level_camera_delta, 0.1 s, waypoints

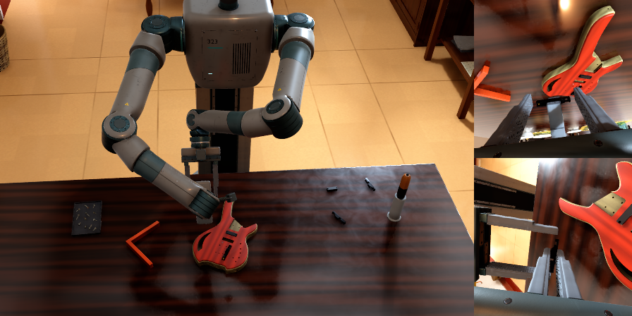R -78 1425 1291, -6 71 70, 7 70 -71, 11. L -80 1431 1310, 6 71 -70, 100 0 8, 77. Base. Camera 1547, 2 69 72, 100 -3 0

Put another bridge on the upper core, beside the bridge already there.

R500500500500500500489 L500500500500499500460 B500500500
